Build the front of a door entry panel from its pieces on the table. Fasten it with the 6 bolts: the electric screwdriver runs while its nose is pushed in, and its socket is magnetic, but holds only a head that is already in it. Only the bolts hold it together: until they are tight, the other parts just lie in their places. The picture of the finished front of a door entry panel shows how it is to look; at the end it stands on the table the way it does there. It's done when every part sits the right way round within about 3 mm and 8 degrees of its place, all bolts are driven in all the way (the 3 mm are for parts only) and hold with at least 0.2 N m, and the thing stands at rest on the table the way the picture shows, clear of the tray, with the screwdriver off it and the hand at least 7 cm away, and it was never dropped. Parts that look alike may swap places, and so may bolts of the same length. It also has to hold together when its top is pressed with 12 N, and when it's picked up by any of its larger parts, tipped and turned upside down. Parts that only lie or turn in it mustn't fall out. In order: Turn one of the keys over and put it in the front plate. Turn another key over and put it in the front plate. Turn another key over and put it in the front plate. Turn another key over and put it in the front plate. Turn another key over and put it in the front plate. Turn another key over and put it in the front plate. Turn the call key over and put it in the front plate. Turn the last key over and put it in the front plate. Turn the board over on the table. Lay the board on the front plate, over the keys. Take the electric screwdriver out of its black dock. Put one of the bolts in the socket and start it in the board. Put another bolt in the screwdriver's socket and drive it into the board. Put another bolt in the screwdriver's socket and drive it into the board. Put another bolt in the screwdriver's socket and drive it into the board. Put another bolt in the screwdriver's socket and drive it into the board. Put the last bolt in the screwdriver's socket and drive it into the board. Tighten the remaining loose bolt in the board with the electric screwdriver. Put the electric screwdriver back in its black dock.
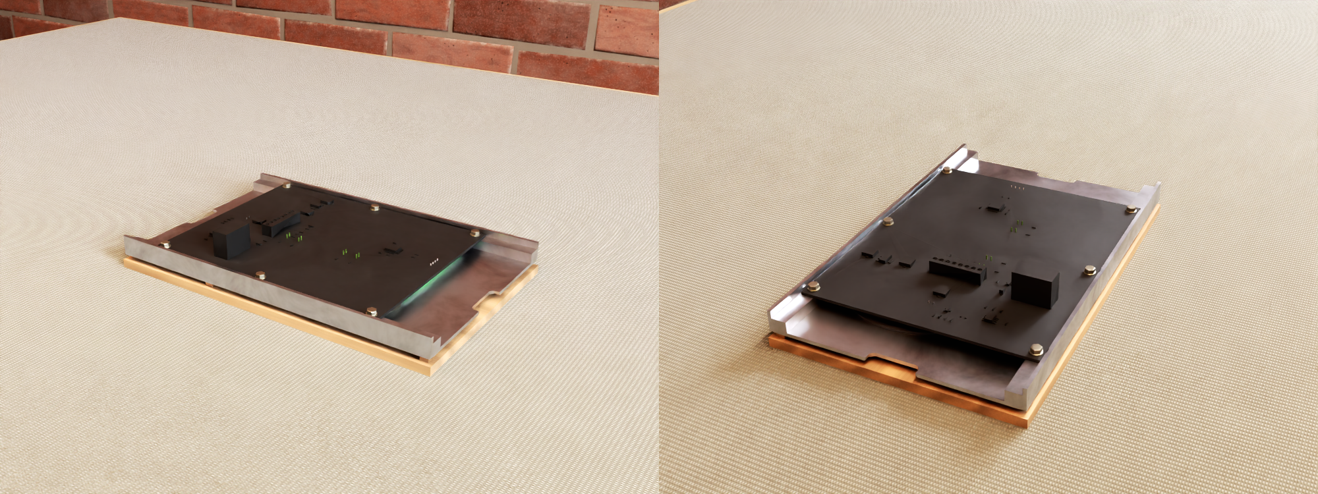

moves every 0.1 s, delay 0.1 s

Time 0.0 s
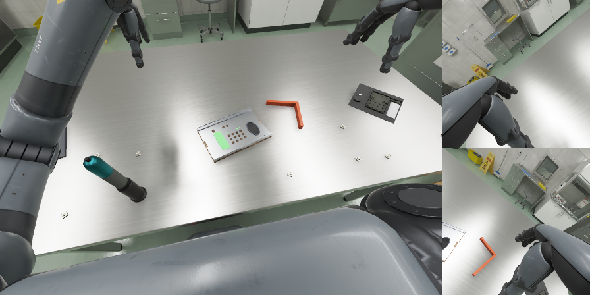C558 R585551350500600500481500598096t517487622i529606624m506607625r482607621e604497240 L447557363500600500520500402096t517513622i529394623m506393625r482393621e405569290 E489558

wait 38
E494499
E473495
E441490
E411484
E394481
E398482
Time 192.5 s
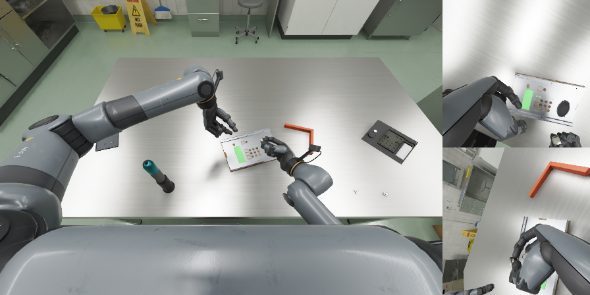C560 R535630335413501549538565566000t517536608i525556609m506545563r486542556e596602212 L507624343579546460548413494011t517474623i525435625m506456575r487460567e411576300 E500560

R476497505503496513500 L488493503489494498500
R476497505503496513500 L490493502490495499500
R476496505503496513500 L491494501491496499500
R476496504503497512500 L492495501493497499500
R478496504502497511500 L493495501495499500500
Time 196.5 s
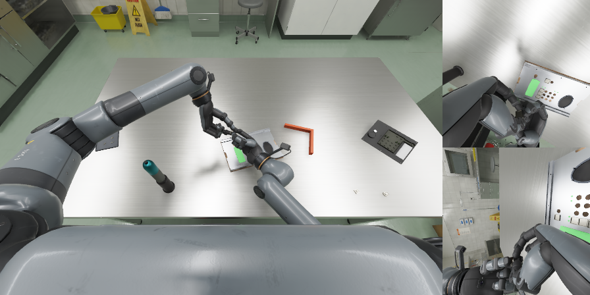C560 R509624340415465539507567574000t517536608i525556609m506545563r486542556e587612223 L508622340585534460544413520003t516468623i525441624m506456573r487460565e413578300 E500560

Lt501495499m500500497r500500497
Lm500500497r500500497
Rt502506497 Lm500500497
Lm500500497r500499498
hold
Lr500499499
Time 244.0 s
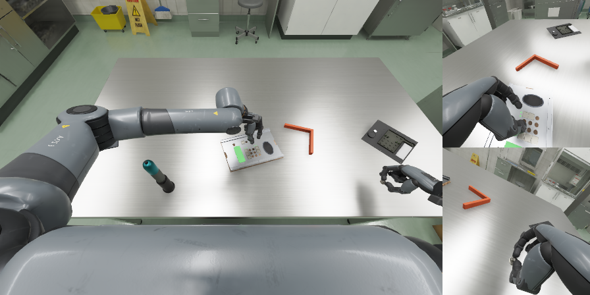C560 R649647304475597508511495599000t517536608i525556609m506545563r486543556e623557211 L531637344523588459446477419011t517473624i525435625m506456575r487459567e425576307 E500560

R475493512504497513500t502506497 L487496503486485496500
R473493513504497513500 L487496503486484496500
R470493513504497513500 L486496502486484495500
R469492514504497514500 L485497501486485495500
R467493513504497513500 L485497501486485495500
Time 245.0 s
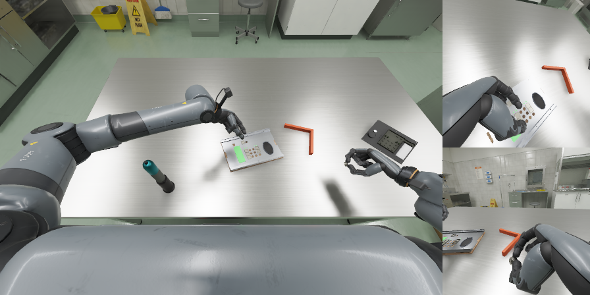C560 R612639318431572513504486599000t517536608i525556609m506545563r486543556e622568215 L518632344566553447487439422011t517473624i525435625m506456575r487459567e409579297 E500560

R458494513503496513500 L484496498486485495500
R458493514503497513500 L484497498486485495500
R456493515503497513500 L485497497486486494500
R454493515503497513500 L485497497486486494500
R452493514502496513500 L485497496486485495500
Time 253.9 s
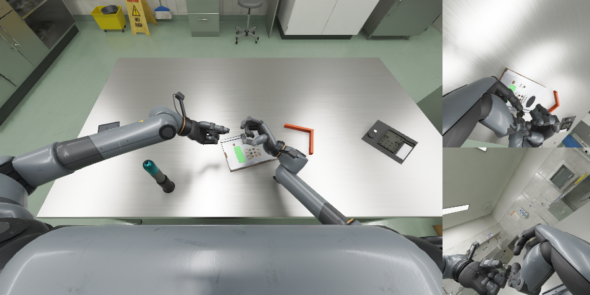C560 R521623340400501499499475597005t517531608i525561609m506544574r487541567e597609238 L502623341599512494510404472003t516468624i525441625m506456567r487458560e389578277 E500560

R527492494500499495500 L497504508519508519500
R529490493500499494500 L500505507519507521500
R530489493500499493500 L502506507518506522500
R530488494499498493500 L504508506516505523500
R530488494499499493500 L506509505514504524500
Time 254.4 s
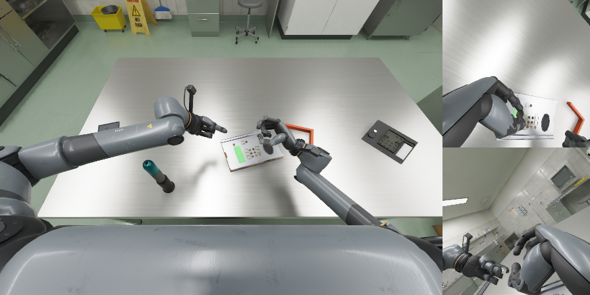C560 R535619337401512497494475597005t517531608i525561609m506544574r487541567e609597234 L501627344587548491535426443003t516468623i525441625m506456567r487458560e394578284 E500560

R530489495500499493500 L508510504512504526500e525502526
R529489494500499493500 L511512503510504527500
R528490495500500494500e512481492 L513513502509505527500
R526491496501500495500 L513514502507505528500
R523492497501500496500 L514515502505505528500
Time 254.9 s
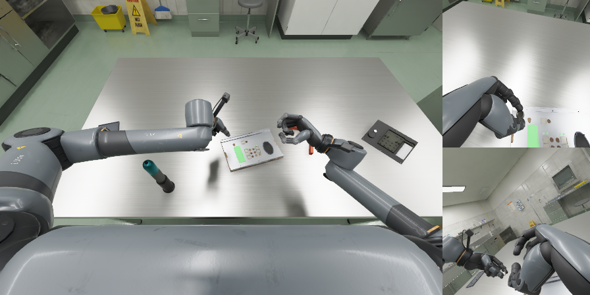C560 R552613334403526497490477597005t517531608i525561609m506544574r487541567e618586230 L505636347549587498558466426003t516468623i525441625m506456567r487458560e411578299 E500560

R520492498500500496500 L516516500504505528500e551496526
R517493499500500497500 L516516499503506526500
R515494499501500498500 L514515499502505523500
R512496498501501498500 L511516499501504518500
R510496499500501498500 L509515499500503512500
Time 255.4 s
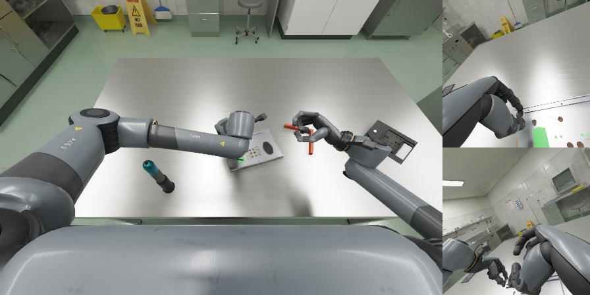C560 R561610333405531497490476597005t517531608i525561609m506544574r487541567e621579228 L510644347509600500559495420003t516468623i525441625m506456567r487458560e435578308 E500560

R508496499500501498500 L507515499500502507500
R508497500501501498500 L505514499
R506498500 L502511499
L500506499
R500499500 Lt502495499
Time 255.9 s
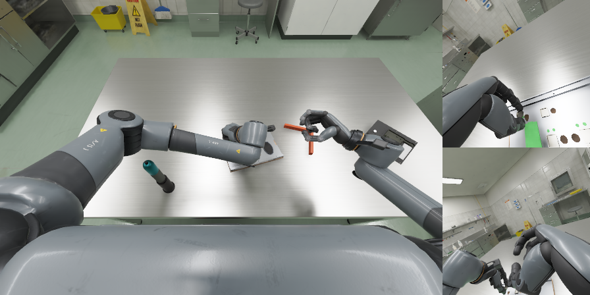C560 R565609333406534499490476597005t517531608i525561609m506544574r487541567e622577227 L513652347499600500557500418003t516468623i525441625m506456567r487458560e441580308 E500560

L500500500
hold
hold
hold
hold
hold
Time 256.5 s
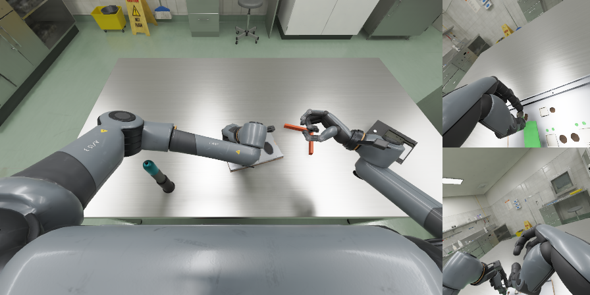C560 R565608333406533499490476597005t517531608i525561609m506544574r487541567e622577227 L513652347500600500557500418004t517469624i525441625m506456567r487458560e441580308 E500560

hold
L500501500500501500500
L500504500500504500500e498497502
L500506500500505500500
L500505500500503499500
L500503500
L500503500
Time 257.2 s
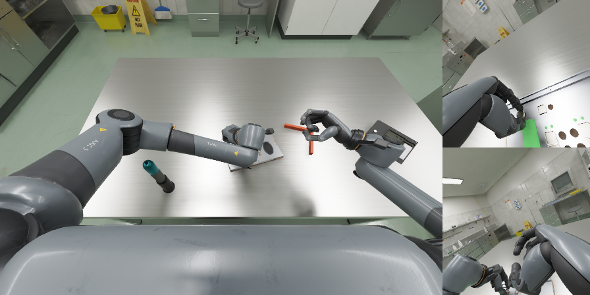C560 R565608333406533499490476597005t517531608i525561609m506544574r487541567e622577227 L513654347500600500553500415004t517469624i525441625m506456567r487458560e441580308 E500560

hold
L500501500
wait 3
Lt501495499i499505498
Lt501498499i500502499
Lt500501500i500499500
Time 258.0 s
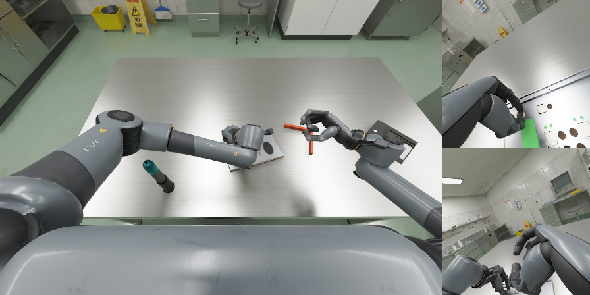C560 R565608333406533499490476597005t517531608i525561609m506544574r487541567e622577227 L513654347501600500553500415004t517469624i525441625m506456567r487458560e441580308 E500560

Li500499500
Lt500502500i500499500
Lt500503500i500498500
Lt500504500i500497500
Lt500505501i500498500
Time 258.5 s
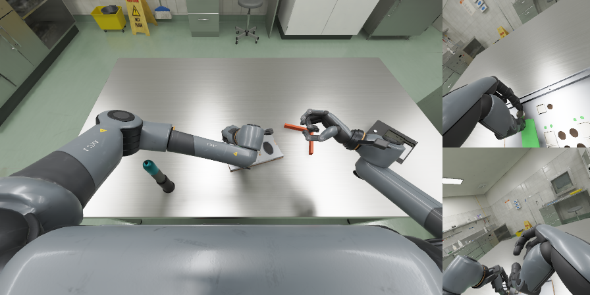C560 R565608333406533499490476597005t517531608i525561609m506544574r487541567e622577227 L513654347501600500553500415007t517470623i525438625m506456567r487458560e441580308 E500560

hold
Lt500504501
Lt500504500i500499500
L500498500t500505500i500497500m500500504r500501503
L501495499t500504500i500498500m500500505r500501504
L501489500t500501500i500498500m500500506r500501505
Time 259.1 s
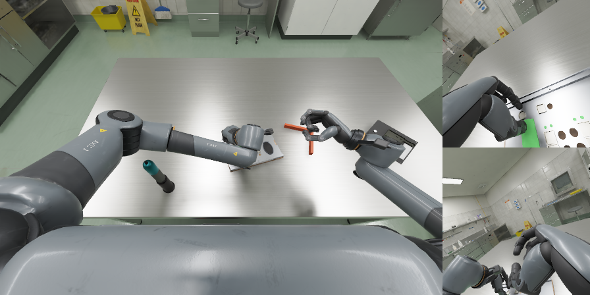C560 R565608333406533499490476597005t517531608i525561609m506544574r487541567e622577227 L513654347501600500553500415014t517476624i525435625m506456569r487459561e440580308 E500560

L500484500t500497500m500500504
L499480500t500496500r500500503
L499479500e497490505
L500485499m500500501r500500501
hold
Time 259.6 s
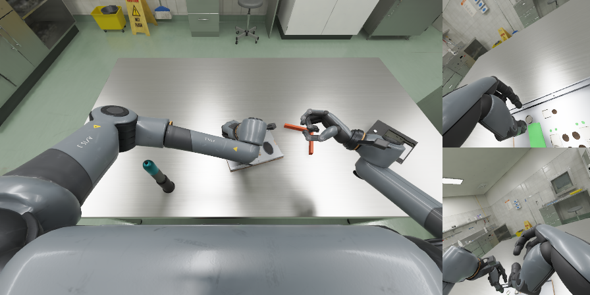C560 R565608333406533499490476597005t517531608i525561609m506544574r487541567e622577227 L513644346501600500553500415012t517473624i525434625m506456574r487460566e439576310 E500560

L500499500
hold
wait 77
L500498500
R500495499501500499500 L500487502
R500490499502499498500 L499474504499501500500
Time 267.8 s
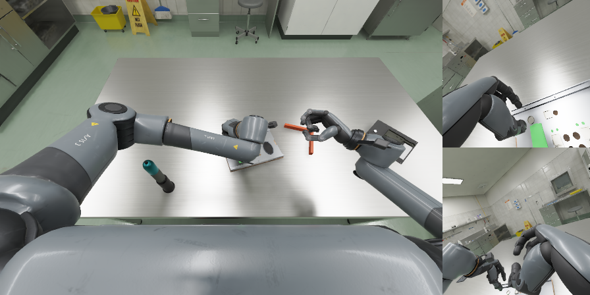C560 R565608333406534499490476597005t517531608i525561609m506544574r487541567e622577227 L513643346500600500553500415011t517473624i525434625m506456575r487460566e438575310 E500560

R500491499505497496500 L496463507491505499500
R499494499508495494500 L493457510482509497500e483475507
R498495500511493492500 L487455513477513495500
R497494500513492491500 L483457513476515493500
R496492499513492491500 L477460511478517490500
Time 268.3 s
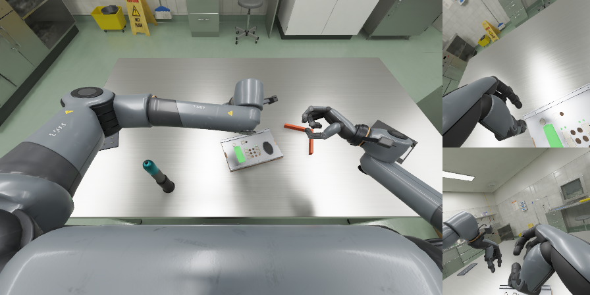C560 R565604333410544497479464591005t517531608i525561609m506544574r487541567e623575229 L509622350504596474539474412011t517473624i525434625m506456575r487460566e428564312 E500560

R495490498513493491500 L473463509480519488500
R493487497513493491500 L467469506484520486500
R493485498513492491500 L461475504488521484500
R493484498513492491500 L456482502493523483500
R492482499514493490500 L453487500498524483500
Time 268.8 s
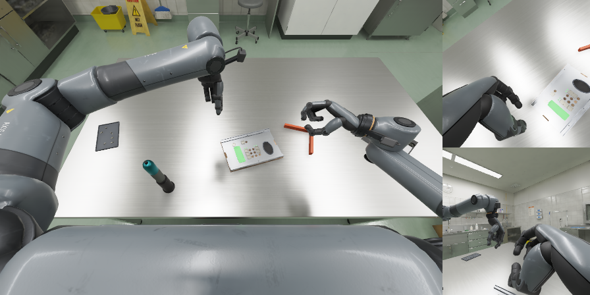C560 R562598332419559498460448575005t517531608i525561609m506544574r487541567e624572232 L492604353510582444495444417011t517473624i525434625m506456575r487460566e409560305 E500560

R492480498514493490500 L453493497503524484500
R491478498513493491500e503494505 L454497495508524485500
R491477497513493491500 L457502495511524488500e466500467
R491476497513493491500 L460506494513523490500
R491477498512494491500 L464509493515523491500
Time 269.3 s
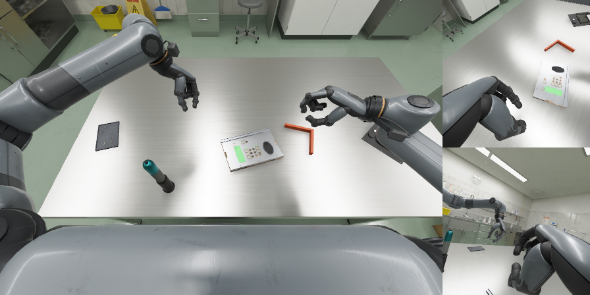C560 R558587331431573505441440554005t517531608i525561609m506544574r487541567e626568234 L468602351508586450445462425011t517473624i525434625m506456575r487460566e390561288 E500560

R491478498511495492500 L467511492517523493500
R493481499509495494500 L470511492519522495500
R495484499508496495500 L473511492519521497500
R496487499507497495500 L479510493516519498500
R496490499506497495500 L485508495514516499500
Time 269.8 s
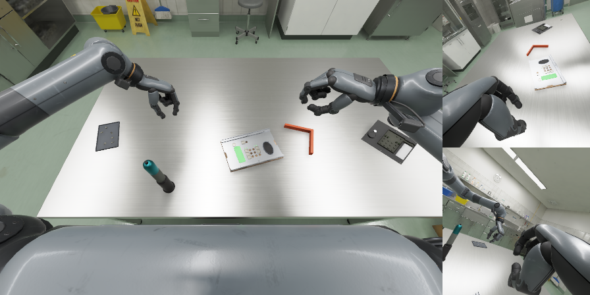C560 R554577331441580514428441536005t517531608i525561609m506544574r487541567e627563236 L450609348503598482414493449011t517473624i525434625m506456575r487460566e380560271 E500560

R497492499505497496500 L491506497512512500500
R498493499505498497500 L494504498509509501500
R499495500504498498500 L497502498507507501500
R500498500503499498500 L498501498506505501500
R500499500 L499500499503503500500
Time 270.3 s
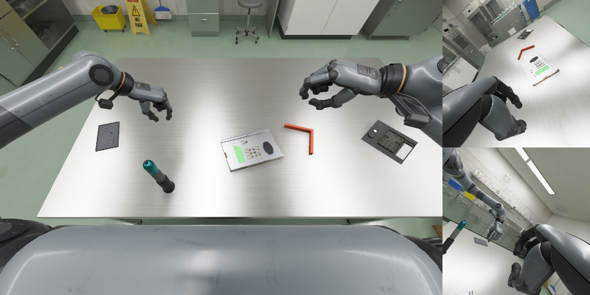C560 R553574331445581518424442529005t517531608i525561609m506544574r487541567e628562237 L447611347500600498407500463011t517473624i525434625m506456575r487460566e377559266 E500560

L500500499
R500500500500499500500
hold
R500500500500500500500
hold
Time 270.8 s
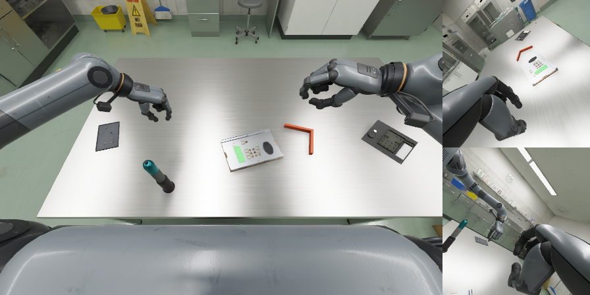C560 R553574331445582519423442527005t517531608i525561609m506544574r487541567e628561237 L447611347500600500406500465011t517473624i525434625m506456575r487460566e377559266 E500560

hold
R499500501 L498500499 B499500504
R496500502500499500500 L495500498500499500500 B497500511
R492499504500498500500 L491500496500498500500 B496500520
R488499505500497500500 L486499493500497500500e494486488 B495500527
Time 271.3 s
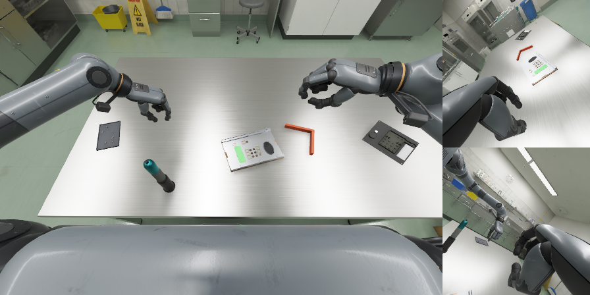C560 R551574332445582518423442527005t517531608i525561609m506544574r487541567e628561239 L445611346500600499407500463011t517473624i525434625m506456575r487460566e376558264 E500560

R486500505500497500500 L485500493500497500500 B493500533
R487500505500497500500e499502514 L486500494500497500500 B491500539
R489499504501497500500 L488499493500497500500 B490500545
R490499503501497500500 L488500493500497500500 B488499551
R490500503500498500500e499504512 L488500494500497500500 B487499556
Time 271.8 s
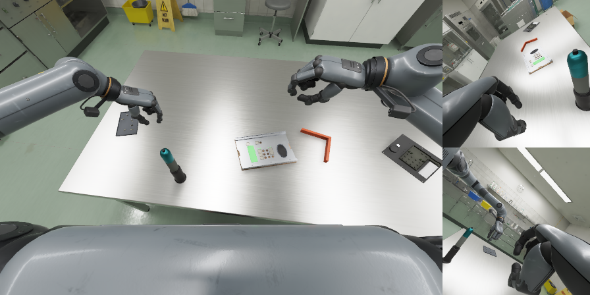C560 R545574334444582515421442522005t517531608i525561609m506544574r487541567e627562249 L439611343500600500409500459011t517473624i525434625m506456575r487460566e373551254 E500560

R490500503500498500500 L489500494 B486499560
R491500503500498500500e498506511 L491500495500498500500 B485499564
R492499503500498500500 L491500495500498500500 B484499569
R492499502500498500500e497506511 L491499494500498500500 B484499574
R492499502500498500500 L492499494500498500500 B483499577
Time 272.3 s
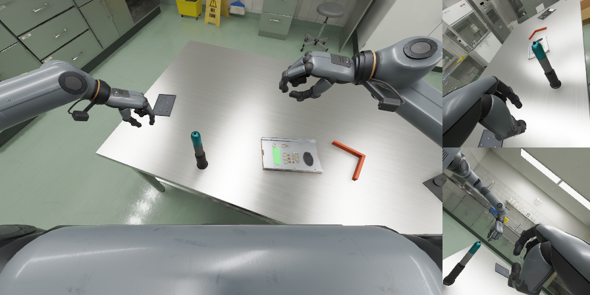C560 R540573336444582512420442519005t517531608i525561609m506544574r487541567e625563256 L433610340500600500411500455011t517473624i525434625m506456575r487460566e372544248 E500560

R492500502500498500500 L493500495500498500500e500485495 B482499580
R494500502e497506507 L494500497 B481498581
R496500501501499500500 L495500497500499500500 B481498584
R497500500 L496500497500498500500 B481498584
R498499500 Le501490499 B481498583
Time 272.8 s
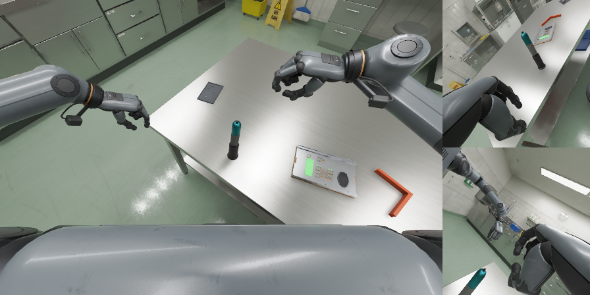C560 R537573337443582511420442516005t517531608i525561609m506544574r487541567e625566257 L430611338500600500412500452011t517473624i525434625m506456575r487460566e374539250 E500560

Re498503501 L500500499 B481498583
B481498583
B481498582
R502500499 L502500500500501500500 B482498580
R504499499 L503499501 B483498577
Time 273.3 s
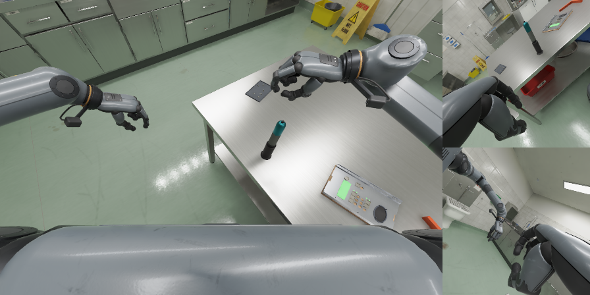C560 R537574337443582511420442516005t517531608i525561609m506544574r487541567e624567259 L430611338500600500413500452011t517473624i525434625m506456575r487460566e373538246 E500560

R505499499500501500500 L505499503500501500500 B483498573
R506500498500502500500 L507500504500501500500 B484498570
R507500497 L507500503500502500500 B485498566
R507500498500502500500 L507500503 B486499562
R508500498 L508500505500502500500 B487499557
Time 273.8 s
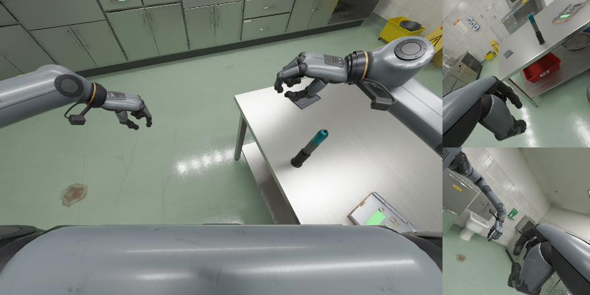C560 R540574336444582512420442518005t517531608i525561609m506544574r487541567e625567255 L432611340501600500411500454011t517473624i525434625m506456575r487460566e373543250 E500560

R509500497500502500500 L509500505 B489499551
R510501497500502500500 L510500505500502501500 B490499547
R510500497500502500500e503494489 L511499505500503501500 B491499541
R510500496500502500500 L511499506500503500500 B492499535
R510500495500503500500 L512500506500502500500 B494499528
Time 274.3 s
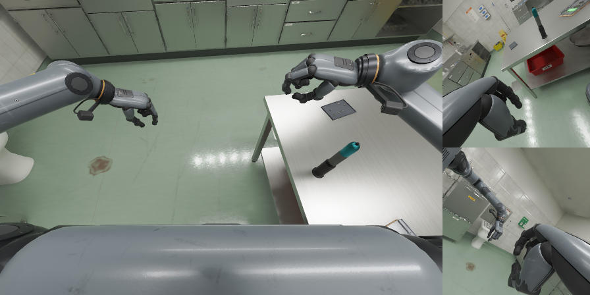C560 R544573335444582515421443521005t517531608i525561609m506544574r487541567e627564249 L437611342500600500409500458011t517473624i525434625m506456575r487460566e374549256 E500560

R511500495500503500500e502496486 L513500506500503500500 B496499521
R513501495500503500500 L514500507500503500500 B497499514
R513501495499503500500 L514500507500503500500 B498499508
R511500495499503500500e500497487 L513500506500503500500 B498499503
R509500496500502500500 L511500504500503500500e504512508 B493499501
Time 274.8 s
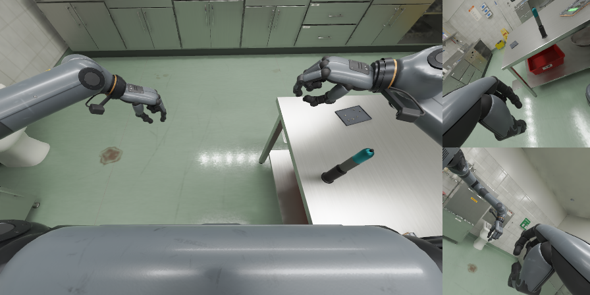C560 R551574332446582518422443527005t517531608i525561609m506544574r487541567e627563240 L445611346500600499407500463011t517473624i525434625m506456575r487460566e376555264 E500560

R507500496 L507500503 B485499500
R504499495500501500500e500498494 L504500499 B478499497
R503497494 L504497499501501500500 B471499494
R504499495500502500500 L506498500 B463500492
R505500497 L506499501500501500500 B457500491
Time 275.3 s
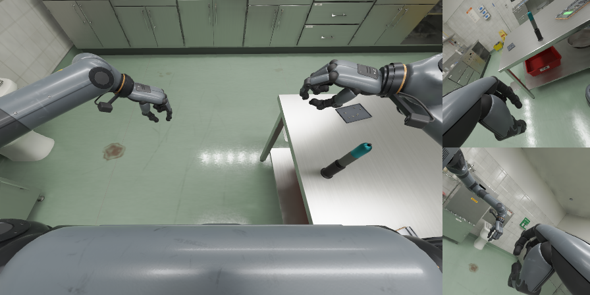C560 R554574330446582519423443528005t517531608i525561609m506544574r487541567e628563233 L448612347500600500406500465011t517473624i525434625m506456575r487460566e378559264 E500560

R503499497 L504499500 B452501491
B446501492
L498500498 B441501492
R498499499501500500500 L497499497 B437501494
R498499499 B434501494
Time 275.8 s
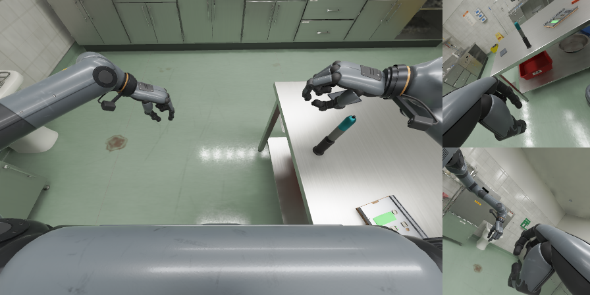C560 R554574330446582519423443529005t517531608i525561609m506544574r487541567e627563235 L449612348500600499406500466011t517473624i525434625m506456575r487460566e378559267 E500560

R498500499 L498499499 B431502495
R498500500 B429502495
R498500500500499500500 L498499499 B428502497
R497499500 L497500498501499500500 B428501500
R497500501 L496500498 B429501500
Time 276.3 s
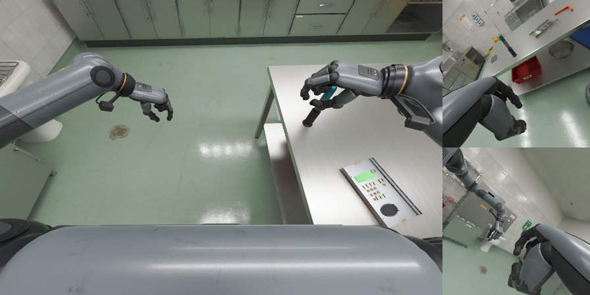C560 R553574330446582519423442528005t517531608i525561609m506544574r487541567e627563233 L448611348500600500406500466011t517473624i525434625m506456575r487460566e377559262 E500560

R497500502 L497500499 B431501500
R499500502 B432501500
B435501501
R500500500500499500500 L499500500 B439501501
B444501501
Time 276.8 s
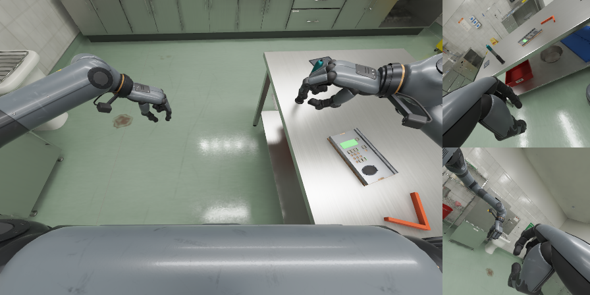C560 R553574331446582519423442528005t517531608i525561609m506544574r487541567e627563235 L447611347500600500406500465011t517473624i525434625m506456575r487460566e377558263 E500560

B449501502
L500501501 B454501502
R500501502 L500501501499499500500 B460501502
B467501502
L500500501500500500500 B474501502
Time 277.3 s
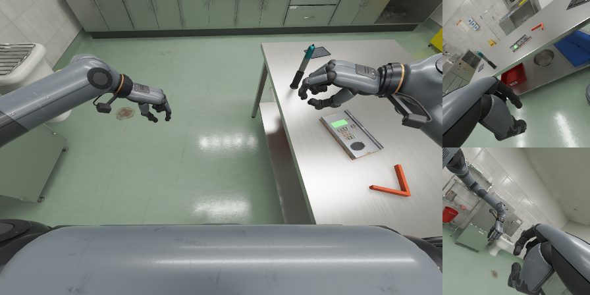C560 R552574331446582519423442527005t517531608i525561609m506544574r487541567e627563237 L447611347500600500407500464011t517473624i525434625m506456575r487460566e377558264 E500560

L500501502 B481501502
B488500502
hold
R502501501 L502501502 B501501496
R506501499499502500500 L506501504500501500500 B504500487
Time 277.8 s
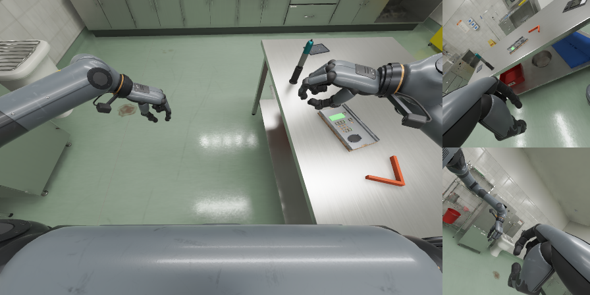C560 R553574331446582519423442527005t517531608i525561609m506544574r487541567e627563238 L447612347500600500406500465011t517473624i525434625m506456575r487460566e377558266 E500560

R510500496499503500500 L512500506500503500500 B505500478
R513500493500503500500 L516499506500504500500 B506500471
R514500492501503500500 L516499505500504500500 B508500466
R511500494500503500500 L514500505500503500500 B510500460
R509500495500503500500 L512501505500502500500 B511500454
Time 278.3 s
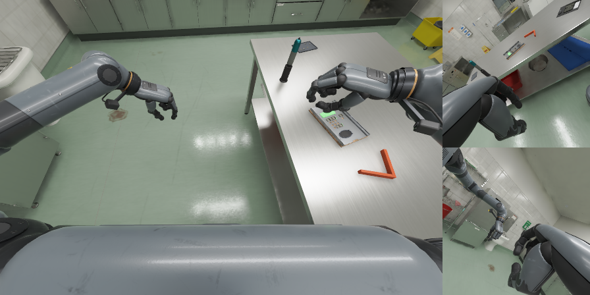C560 R558574328447582522424442531005t517531608i525561609m506544574r487541567e626565229 L453611350501600500405501470011t517473624i525434625m506456575r487460566e381563275 E500560

R509500495500503500500 L511500505500502500500 B512500449
R509500494 L512500503500503500500 B514500443
R510500494500502500500 L512499503500503500500 B516499437
R510500495500503500500 L512500504500503500500 B517499431
R509500495499503500500 L512500504 B518499427
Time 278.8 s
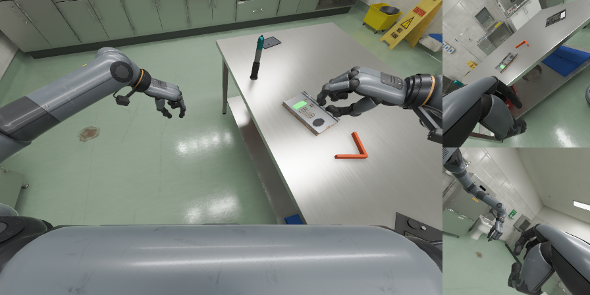C560 R563574325448582525426442535005t517531608i525561609m506544574r487541567e625566222 L459611352501600500403501475011t517473624i525434625m506456575r487460566e385566281 E500560

R508500495499502500500 L511500503500502501500 B519499424
R507500495500502500500e497507493 L509500502500502500500 B520499420
R506500495 L509499502500502500500 B520498416
R506500495500501500500 L508499502500502500500 B521498413
R505500496500501500500 L507500501 B522498412
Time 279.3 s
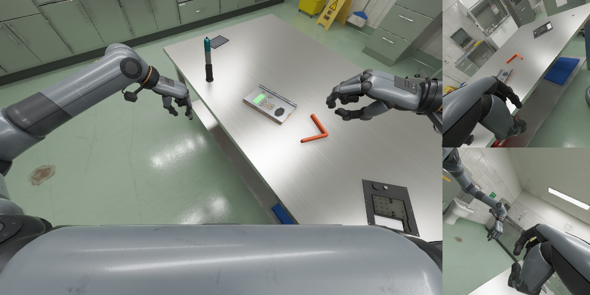C560 R567573322449582526427443538005t517531608i525561609m506544574r487541567e624568217 L465611353500600499402500479011t517473624i525434625m506456575r487460566e389567286 E500560

R503500498500501500500 L504500501 B522498412
R501500499 L502500501 B522498411
R501500499 L502500500501501500500 B522498412
L501499499 B522498413
R500500500 L499499499500500500500 B521498414
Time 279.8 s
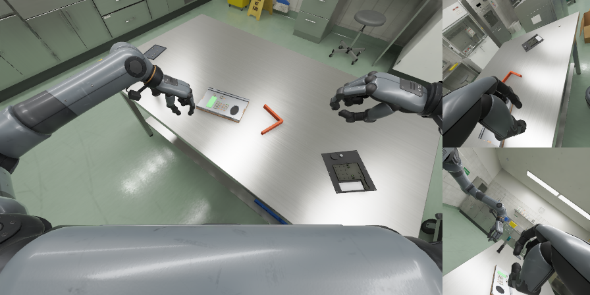C560 R569573321449582527428443539005t517531608i525561609m506544574r487541567e623568216 L467611354500600500402500480011t517473624i525434625m506456575r487460566e390567287 E500560

R499500501 L498500499 B521498416
R498499501500499500500 L497500499500499500500 B520498420
R496499502 L495500498 B520498423
R495500503500499500500 L494500498500498500500 B519498427
R495500504500498500500 L493499498 B518498431
